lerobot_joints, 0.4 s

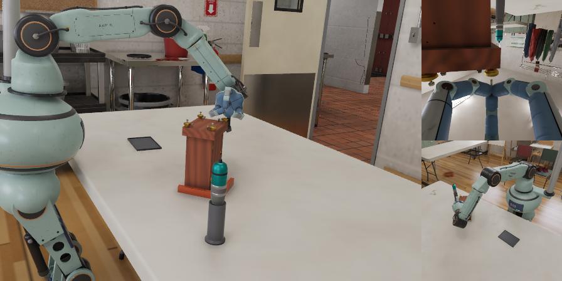R joints 13 71 63 -69 106 82, 445 -341 232, -64 -77 -1, 66 -56 50, 1, tips 0 -9 132, 7 4 132, -8 4 132. Torso joints 321. Base. Camera -193 -1315 494, 50 82 -29, 86 -51 6
{"j1.pos": 13.4, "j2.pos": 71.2, "j3.pos": 63.2, "j4.pos": -68.7, "j5.pos": 106.1, "j6.pos": 81.6, "grip.pos": 1, "thumb_x.pos": 0.0, "thumb_y.pos": -8.5, "thumb_z.pos": 132.2, "index_x.pos": 7.0, "index_y.pos": 4.2, "index_z.pos": 132.3, "middle_x.pos": -7.5, "middle_y.pos": 4.3, "middle_z.pos": 131.6, "t1.pos": 320.5, "forward.pos": 0.0, "left.pos": 0.0, "turn_left.pos": 0.0}

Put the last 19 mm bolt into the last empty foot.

{"j1.pos": 13.4, "j2.pos": 71.9, "j3.pos": 62.7, "j4.pos": -68.6, "j5.pos": 106.0, "j6.pos": 81.7, "grip.pos": 0, "thumb_x.pos": 0.0, "thumb_y.pos": -7.6, "thumb_z.pos": 132.1, "index_x.pos": 5.8, "index_y.pos": 3.2, "index_z.pos": 131.3, "middle_x.pos": -6.5, "middle_y.pos": 4.0, "middle_z.pos": 131.3, "t1.pos": 320.5, "forward.pos": 0.0, "left.pos": 0.0, "turn_left.pos": 0.0}
